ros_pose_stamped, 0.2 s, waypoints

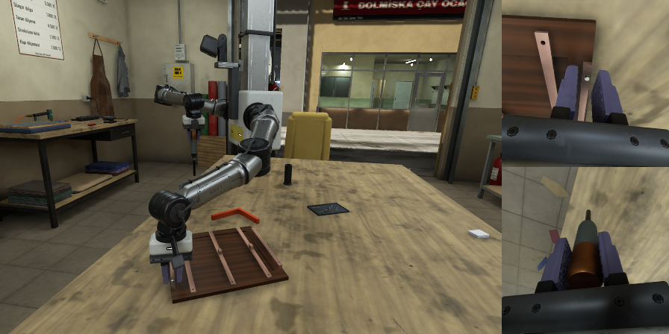R 301 -11 1022, 0 -21 -98, -100 0 0, 30. L 482 726 800, 0 0 -100, 99 -16 0, 20. Base. Camera 529 1366 1235, -35 -90 -25, -94 35 2
right_pose: {position: {x: 0.3007, y: -0.0106, z: 1.0224}, orientation: {x: 0.702, y: -0.704, z: 0.074, w: 0.073}}
right_gripper: {position: 0.0301}
left_pose: {position: {x: 0.4816, y: 0.7261, z: 0.8001}, orientation: {x: 0.761, y: 0.649, z: 0.003, w: 0.000}}
left_gripper: {position: 0.0198}
base: {forward: 0.0000, left: 0.0000, turn_left: 0.000}

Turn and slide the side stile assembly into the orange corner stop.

right_pose: {position: {x: 0.3009, y: -0.0106, z: 1.0233}, orientation: {x: 0.702, y: -0.704, z: 0.074, w: 0.073}}
right_gripper: {position: 0.0002}
left_pose: {position: {x: 0.4829, y: 0.7256, z: 0.7951}, orientation: {x: 0.726, y: 0.688, z: 0.003, w: 0.000}}
left_gripper: {position: 0.0118}
